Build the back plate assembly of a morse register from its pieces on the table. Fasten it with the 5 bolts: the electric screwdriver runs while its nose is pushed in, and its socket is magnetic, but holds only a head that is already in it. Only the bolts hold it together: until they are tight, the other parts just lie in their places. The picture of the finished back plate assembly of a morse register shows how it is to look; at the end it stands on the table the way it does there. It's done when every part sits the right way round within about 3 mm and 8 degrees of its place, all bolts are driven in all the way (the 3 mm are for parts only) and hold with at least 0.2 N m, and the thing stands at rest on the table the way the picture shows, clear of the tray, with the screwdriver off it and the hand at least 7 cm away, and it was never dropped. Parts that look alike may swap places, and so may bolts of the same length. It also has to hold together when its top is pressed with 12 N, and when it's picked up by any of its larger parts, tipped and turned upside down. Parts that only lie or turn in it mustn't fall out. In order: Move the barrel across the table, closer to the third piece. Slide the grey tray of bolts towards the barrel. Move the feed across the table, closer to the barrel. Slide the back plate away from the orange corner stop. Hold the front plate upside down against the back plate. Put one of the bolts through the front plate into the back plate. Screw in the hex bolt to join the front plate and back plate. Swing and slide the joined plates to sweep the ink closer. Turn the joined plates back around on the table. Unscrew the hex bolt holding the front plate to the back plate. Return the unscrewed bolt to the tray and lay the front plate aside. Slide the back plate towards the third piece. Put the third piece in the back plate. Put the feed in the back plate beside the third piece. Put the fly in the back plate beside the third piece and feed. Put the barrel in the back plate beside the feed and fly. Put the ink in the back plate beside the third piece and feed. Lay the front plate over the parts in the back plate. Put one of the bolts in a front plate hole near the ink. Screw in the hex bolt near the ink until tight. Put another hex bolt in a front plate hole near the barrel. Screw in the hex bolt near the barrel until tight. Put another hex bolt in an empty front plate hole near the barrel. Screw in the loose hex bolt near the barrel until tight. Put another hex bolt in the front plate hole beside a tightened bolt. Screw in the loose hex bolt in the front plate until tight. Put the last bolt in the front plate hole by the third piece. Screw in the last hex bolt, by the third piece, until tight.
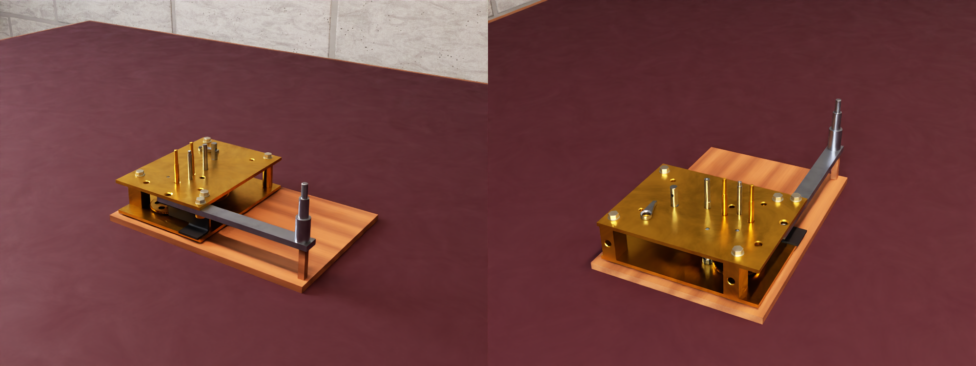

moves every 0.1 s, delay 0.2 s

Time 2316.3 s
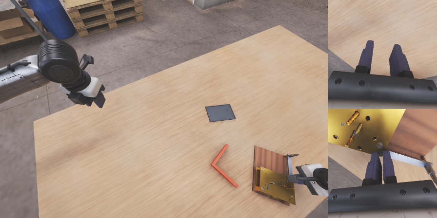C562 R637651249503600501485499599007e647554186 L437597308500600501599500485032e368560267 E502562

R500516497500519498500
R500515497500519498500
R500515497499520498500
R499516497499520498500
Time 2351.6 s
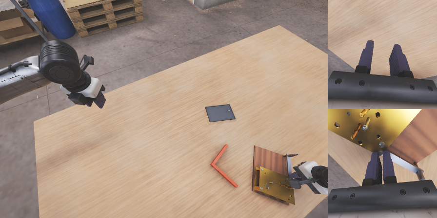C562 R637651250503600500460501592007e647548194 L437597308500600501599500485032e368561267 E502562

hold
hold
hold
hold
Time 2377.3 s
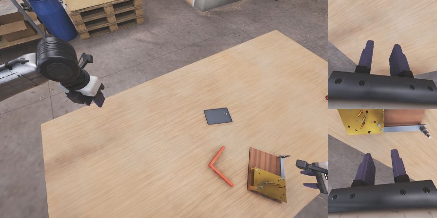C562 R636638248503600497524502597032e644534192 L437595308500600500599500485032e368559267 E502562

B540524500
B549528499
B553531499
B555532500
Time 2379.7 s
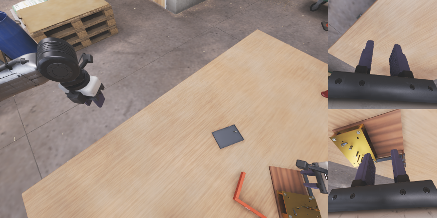C562 R636638248503600497524502597032e644534192 L437595308500600501599500485032e368559267 E502562

hold
hold
hold
hold
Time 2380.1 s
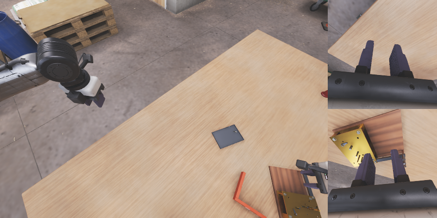C562 R636638248503600497524502597032e644534192 L437595308500600501599500485032e368559267 E502562

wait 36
R496500506501500503500
R490500514502501507500
R483501526504502513500
R476503536506503519500
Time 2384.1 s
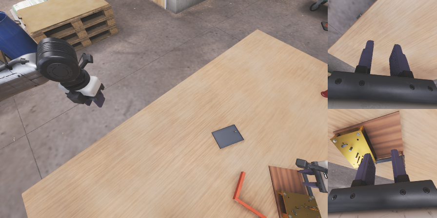C562 R635638250500600498524502597032e644535192 L437595308500600501599500485032e368559267 E502562

R470503544507504523500
R469502547508504524500
R468502548509504524500
R468501547509504525500
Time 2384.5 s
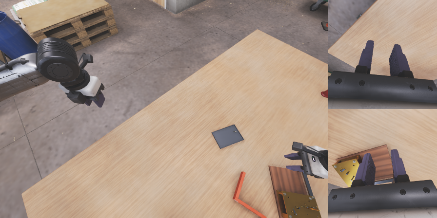C562 R624639266472596507528501596032e648546195 L437595308500600501599500485032e368559267 E502562

R468500545509504525500
R469499545510505524500
R471503544510504523500
R474507542509504521500
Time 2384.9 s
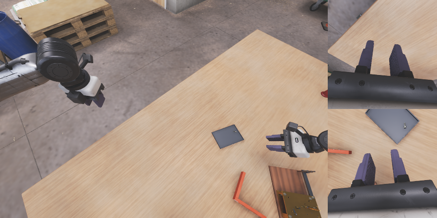C562 R611639285441578521533500594032e650564203 L437595308500600501599500485032e368559267 E502562

R478515535507503516500
R484523525504502510500
R488531516502501505500
R491535511501501502500
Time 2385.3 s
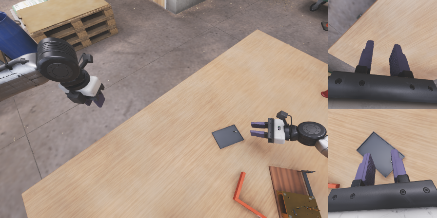C562 R600643302423556532538500593032e648581213 L437595308500600501599500485032e368559267 E502562

R494532508
R496525505
R498515502
hold
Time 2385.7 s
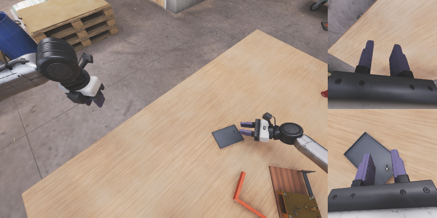C562 R597657307422553533539500592032e644594219 L437595308500600501599500485032e368559267 E502562

hold
hold
hold
hold
hold
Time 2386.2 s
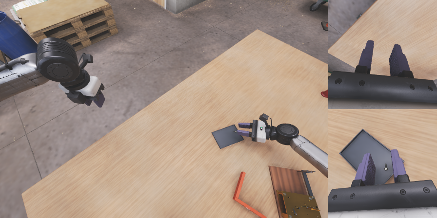C562 R597659307422553533539500592032e642597220 L437595308500600501599500485032e368559267 E502562

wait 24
R500501500500500500482
R500507500
R500513500
R500514500
R500512500
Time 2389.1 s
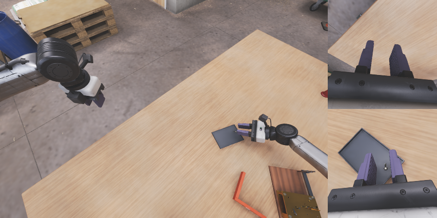C562 R597661307422553533539500592022e642597220 L437595308500600501599500485032e368559267 E502562

R500510500
R499509500
hold
hold
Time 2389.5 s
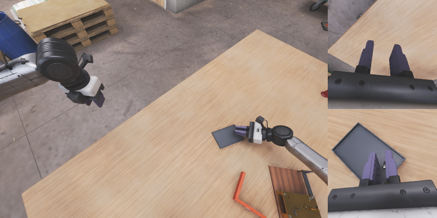C562 R596666307422553533539500592014e640601221 L437595308500600501599500485032e368559267 E502562

hold
hold
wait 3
R501500501
hold
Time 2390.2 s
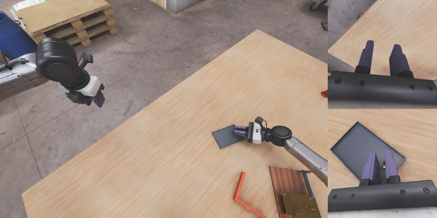C562 R596667307422553533539500592014e640602221 L437595308500600501599500485032e368559267 E502562

hold
hold
R500500500
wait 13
R500501500
R500503500
R500503500e500499502
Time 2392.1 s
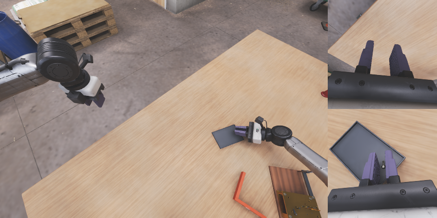C562 R597667307422553533539500592014e640602221 L437595308500600501599500485032e368559267 E502562

R500503500
R500503500
R500503499
R500500500
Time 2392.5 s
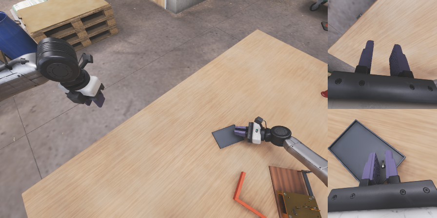C562 R597668307422553533539500592014e640602222 L437595308500600501599500485032e368559267 E502562

hold
hold
hold
hold
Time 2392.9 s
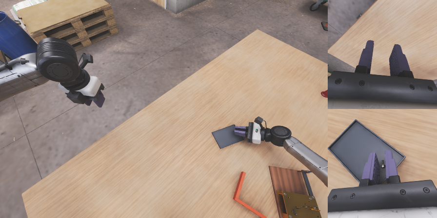C562 R597668307422553533539500592014e640602222 L437595308500600501599500485032e368559267 E502562

hold
hold
hold
R500500499500500500486
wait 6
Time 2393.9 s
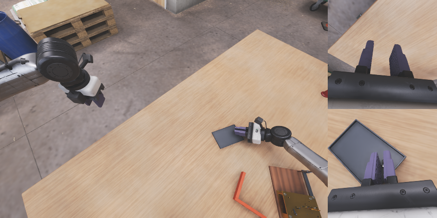C562 R597668307422553533539500592009e640602222 L437595308500600501599500485032e368559267 E502562

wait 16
R500499500
R500493501
R500484501
R500474500
R501467500
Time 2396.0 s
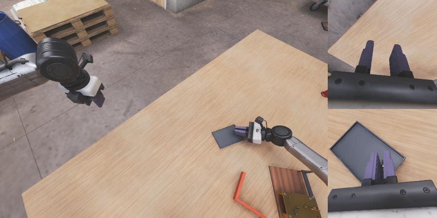C562 R597666307422553533539500592008e640601222 L437595308500600501599500485032e368559267 E502562

R501461500
R501459500
R501462500
R500468499
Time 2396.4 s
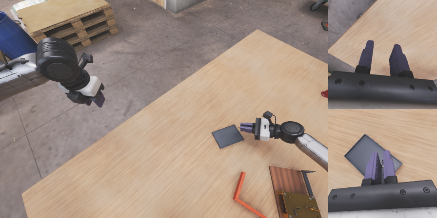C562 R597651307422553533539499592008e644593219 L437595308500600501599500485032e368559267 E502562

R499477500
R499485500
R500493500
R500498500
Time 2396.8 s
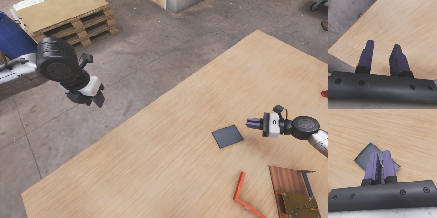C562 R597639307422553533539500592008e646586217 L437595308500600501599500485032e368559267 E502562

hold
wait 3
B500500499
B500500490
B500500476
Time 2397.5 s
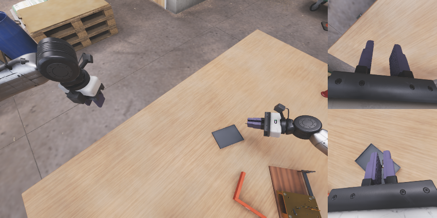C562 R597638307422553533539500592008e646585216 L437595308500600501599500485032e368559267 E502562

B500500460
B500500446
B500500436
B500500431
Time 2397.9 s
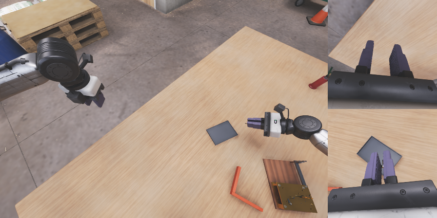C562 R597638307422553533539500592008e646585219 L437595308500600501599500485032e367559264 E502562

R500500500 B500500430
B500500433
B500500440
B500500451
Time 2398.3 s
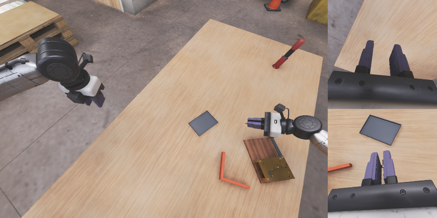C562 R597638307422553533539500592008e646585220 L437595308500600500599500485032e366559264 E502562

B500500464
B500500480
hold
hold
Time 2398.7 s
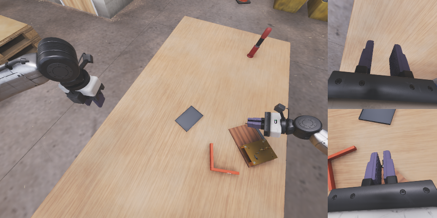C562 R597638307422553533539500592008e646585218 L437595308500600500599500485032e367559266 E502562

hold
hold
hold
hold
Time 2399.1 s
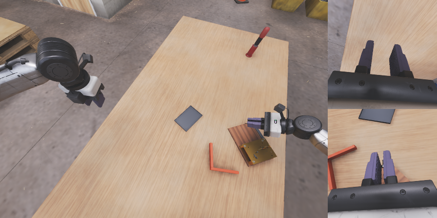C562 R597638307422553533539500592008e646585216 L437595308500600501599500485032e368559267 E502562

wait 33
R500500499500499499500
R502501497500496497500
R505501493499491494500
R508501489498485491500
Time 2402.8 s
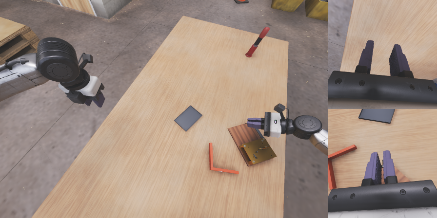C562 R597638307422554533538499592008e646585216 L437595308500600501599500485032e368559267 E502562

R510501486498481488500
R511502483498478486500
R512503482498476485500
R513503482500476485500
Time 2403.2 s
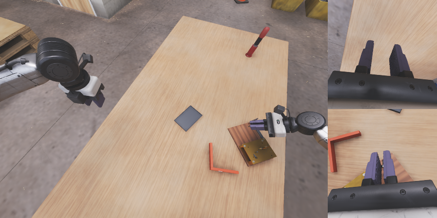C562 R600638303425564516519497598008e646584218 L437595308500600501599500485032e368559267 E502562

R513503482501476485500
R514502482503476485500
R514502483504476485500
R515501485505476485500
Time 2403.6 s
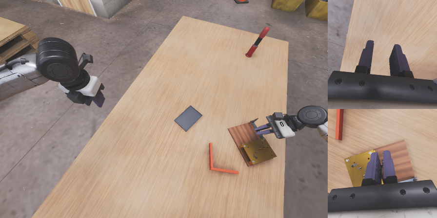C562 R605639295439579492483497599008e646583220 L437595308500600501599500485032e368559267 E502562

R514502486506476486500
R514502485507476487500
R514501485509476488500
R514500485510476489500
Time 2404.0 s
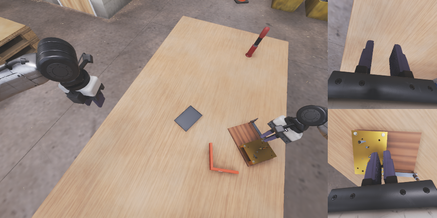C562 R611640288463591481449497586008e647581219 L437595308500600501599500485032e368559267 E502562

R513500486511477490500
R513500487512477491500
R513500487513476491500
R513500487513476493500
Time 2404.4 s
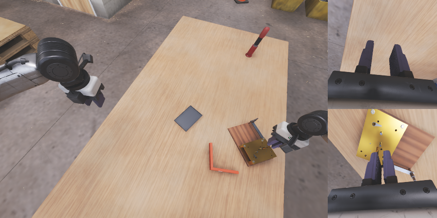C562 R617641282485598486422497562008e648575213 L437595308500600501599500485032e368559267 E502562

R513500488514477495500
R512499489515477496500
R510499489515477497500
R510502487513478497500
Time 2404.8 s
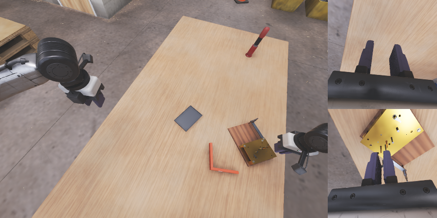C562 R622641276498600503405497531008e650565204 L437595308500600501599500485032e368559267 E502562

R511507487512481498500e497480481
R511516487508488499500
R510522488504495499500
R508522490
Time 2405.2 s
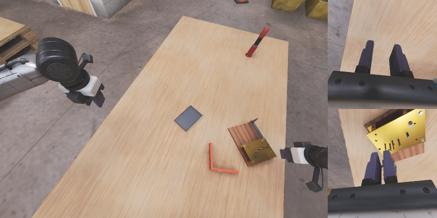C562 R627642271498597523400498498008e649554195 L437595308500600501599500485032e368559267 E502562

R505517494500500500500
R503510497
hold
hold
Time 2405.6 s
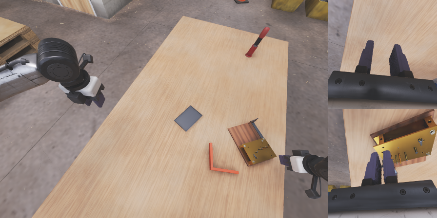C562 R630651267498596526400499494008e649554194 L437596308500600501599500485032e368560267 E502562

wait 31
R500501500
R499507503
R498513506
R497515507
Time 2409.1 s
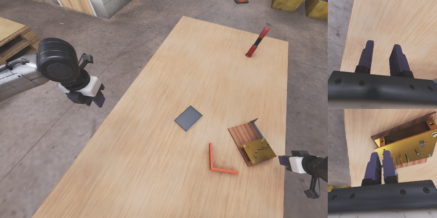C562 R631652267498597526400499494008e649555195 L437596308500600501599500485032e368560267 E502562

R498514506
R500513503
R500510501
R500506500
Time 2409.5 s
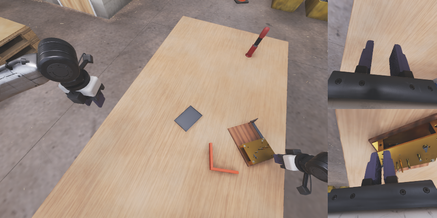C562 R630657269498597526400499494008e650560198 L437595308500600501599500485032e368560267 E502562

hold
hold
hold
hold
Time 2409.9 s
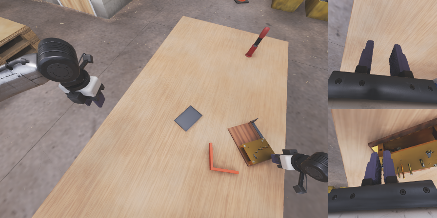C562 R630660269498597526400499494008e650562199 L437596308500600501599500485032e368560267 E502562

hold
hold
R500501500 L500501500
R500503500 L500503500
R500504500 L500504500
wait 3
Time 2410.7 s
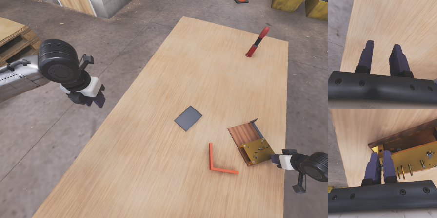C562 R630661270498597526400499494008e650562199 L437596308500600501599500485032e368560267 E502562

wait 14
R500500500500500500514
R500500500500500500506
hold
hold
hold
hold
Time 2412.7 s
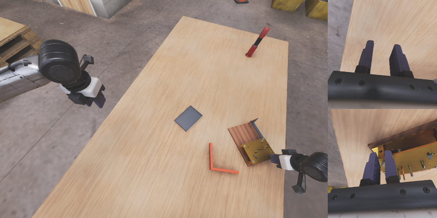C562 R630661270498597526400499494014e650563200 L437597308500600501599500485032e368560267 E502562

R500498500
R500494500
R500490499500500500518
R500488499
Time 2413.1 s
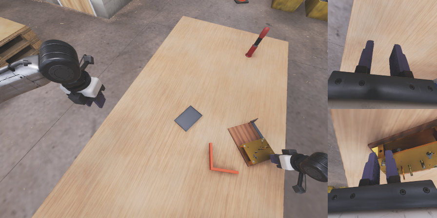C562 R630661270498597526400499494014e650562199 L437597308500600501599500485032e368560267 E502562

R500486498
R500482496
R501481494
R501485495
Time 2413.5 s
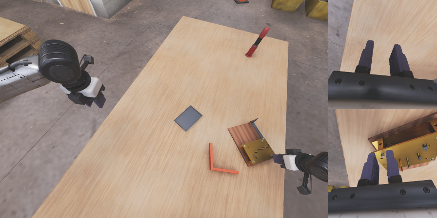C562 R630655269498597526400499494022e649559198 L437597308500600501599500485032e368560267 E502562

R500491497
R500496499
hold
hold
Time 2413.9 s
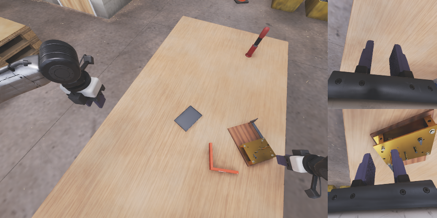C562 R630649267498597526400499494032e649554194 L437597308500600501599500485032e368560267 E502562

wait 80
R500500500500499500484
R499501501499489499500
R499502501498474499500
R499503502497463499500
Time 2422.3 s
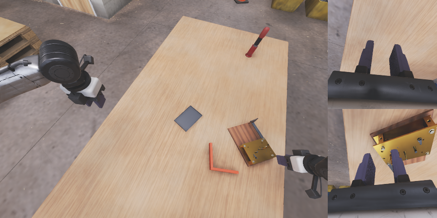C562 R630649267497597526400499491032e649554194 L437597308500600501599500485032e368560267 E502562

R499504502497457498500
R498505503497452497500
R498505503497449497500
R499505503497448497500
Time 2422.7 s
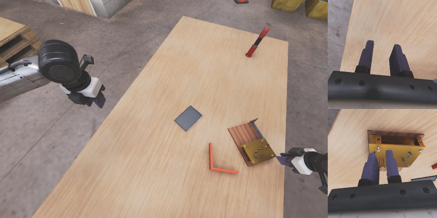C562 R630651268488598517420500440016e649555196 L437597308500600501599500485032e368560267 E502562

R500505502498448496500
R501505502499448495500
R501505503500448495500
R501506504501449496500
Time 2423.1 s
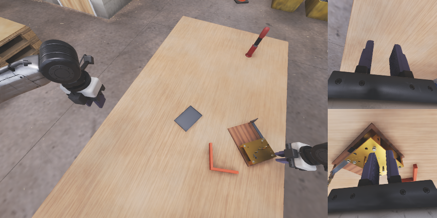C562 R630653269485599502484500401016e650562201 L437597308500600501599500485032e368560267 E502562

R500505504502449496500
R500505504502448496500
R500506504503448496500
R501506505504449497500
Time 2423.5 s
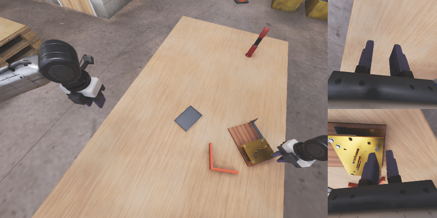C562 R630655271493600496557500418016e650567204 L437597308500600501599500485032e368560267 E502562

R501504505504450498500
R500504504503458499500
R499505502502472499500
R500507501502485499500
